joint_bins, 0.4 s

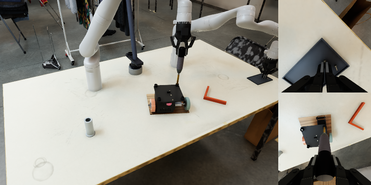R joints 48 31 -23 70 32 85 77, 397 68 314, 30 -16 -94, 50 87 1, 33. L joints -21 67 54 67 -52 70 -58, 504 758 28, -1 0 -100, 75 67 0, 2. Camera 1190 -627 787, -71 39 -59, 48 88 1

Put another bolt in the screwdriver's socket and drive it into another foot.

127 128 126 130 129 127 126 71 128 128 128 128 128 128 128 0
